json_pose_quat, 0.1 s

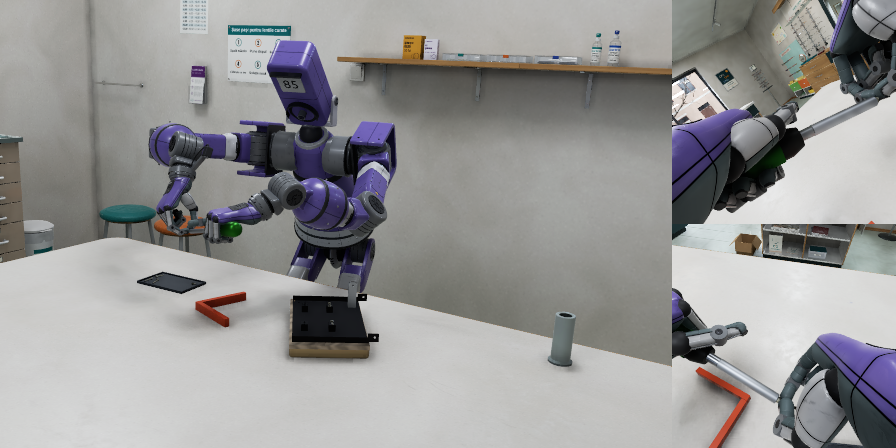R 658 -92 921, -6 46 -89, 90 -37 -25, 0, tips 17 41 106, 19 53 108, 6 44 64, -10 43 57. L 742 8 910, 28 -30 -91, -67 63 -40, 0, tips 65 -95 79, 21 -31 72, 5 -28 60, -11 -25 55. Base. Camera 2004 725 1324, -92 -31 -23, -33 94 4
{"right": {"position": [0.658, -0.092, 0.921], "rotation": [0.216, -0.820, -0.520, -0.099], "gripper": 0.000, "thumb": [0.017, 0.041, 0.106], "index": [0.019, 0.053, 0.108], "middle": [0.006, 0.044, 0.064], "ring": [-0.010, 0.043, 0.057]}, "left": {"position": [0.742, 0.008, 0.910], "rotation": [0.070, -0.386, 0.899, -0.195], "gripper": 0.000, "thumb": [0.065, -0.095, 0.079], "index": [0.021, -0.031, 0.072], "middle": [0.005, -0.028, 0.060], "ring": [-0.011, -0.025, 0.055]}, "base": [0.000, 0.000, 0.000]}

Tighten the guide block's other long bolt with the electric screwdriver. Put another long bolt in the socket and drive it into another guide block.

{"right": {"position": [0.661, -0.085, 0.924], "rotation": [0.217, -0.820, -0.520, -0.102], "thumb": [0.020, 0.055, 0.096], "index": [0.022, 0.040, 0.099], "middle": [0.006, 0.045, 0.063], "ring": [-0.010, 0.043, 0.056]}, "left": {"position": [0.741, 0.007, 0.910], "rotation": [0.072, -0.385, 0.900, -0.193], "thumb": [0.065, -0.095, 0.080], "index": [0.022, -0.031, 0.066], "middle": [0.005, -0.032, 0.059], "ring": [-0.011, -0.029, 0.051]}}
